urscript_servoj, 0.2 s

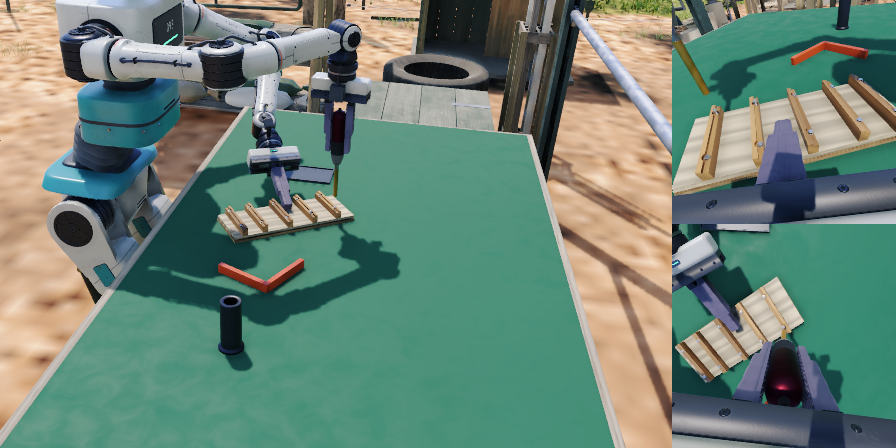R joints 94 13 -87 62 -89 95 -34, 568 -77 958, 1 1 -100, 99 -11 1, 33. L joints 65 33 -111 104 -25 -17 -88, 450 -71 791, 41 -79 -45, -89 -45 0, 0. Torso joints 344. Base. Camera 729 -1654 1598, -9 88 -47, 99 13 6
servoj([1.6340, 0.2277, -1.5179, 1.0811, -1.5467, 1.6522, -0.6011]) # right
rq_move(189) # right
servoj([1.1420, 0.5714, -1.9412, 1.8079, -0.4326, -0.3022, -1.5369]) # left
rq_move(255) # left
set_torso([0.344])
set_base([0.000, 0.000, 0.0000])

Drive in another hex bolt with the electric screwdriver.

servoj([1.6157, 0.2261, -1.5254, 1.0828, -1.5558, 1.6336, -0.5992]) # right
rq_move(254) # right
servoj([1.1509, 0.5604, -1.9639, 1.7958, -0.4123, -0.3051, -1.5379]) # left
set_base([0.000, 0.000, -0.0001])
